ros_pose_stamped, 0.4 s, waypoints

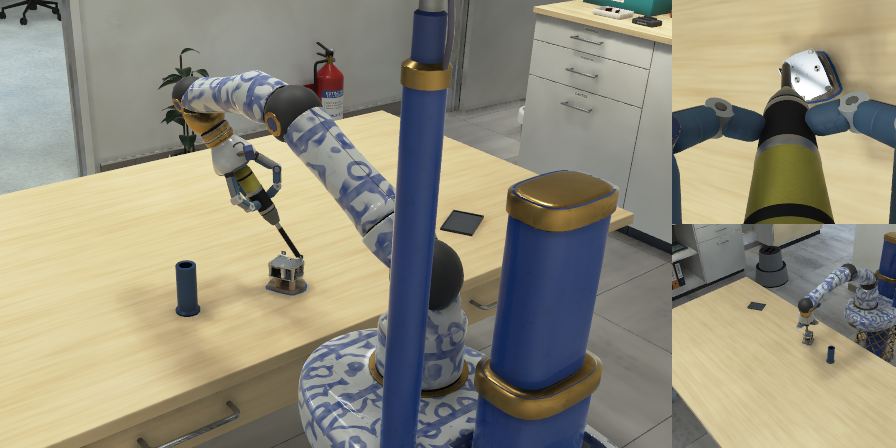R 563 -35 179, -39 -38 -84, 42 73 -53, 29, tips 0 -22 132, 23 10 132, -16 12 131. Base. Camera -744 821 884, 70 -56 -43, -61 -79 3
pose: {position: {x: 0.5631, y: -0.0348, z: 0.1795}, orientation: {x: -0.269, y: -0.920, z: 0.249, w: 0.140}}
gripper: {position: 0.0288}
thumb: {thumb_x: 0.0000, thumb_y: -0.0218, thumb_z: 0.1319}
index: {index_x: 0.0234, index_y: 0.0100, index_z: 0.1317}
middle: {middle_x: -0.0162, middle_y: 0.0117, middle_z: 0.1312}
base: {forward: 0.0000, left: 0.0000, turn_left: 0.000}

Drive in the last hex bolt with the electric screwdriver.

pose: {position: {x: 0.5613, y: -0.0368, z: 0.1748}, orientation: {x: -0.268, y: -0.920, z: 0.250, w: 0.141}}
gripper: {position: 0.0140}
thumb: {thumb_x: 0.0000, thumb_y: -0.0069, thumb_z: 0.1210}
index: {index_x: 0.0028, index_y: -0.0003, index_z: 0.1186}
middle: {middle_x: 0.0022, middle_y: 0.0000, middle_z: 0.1162}
base: {forward: -0.0001, left: 0.0004, turn_left: 0.000}
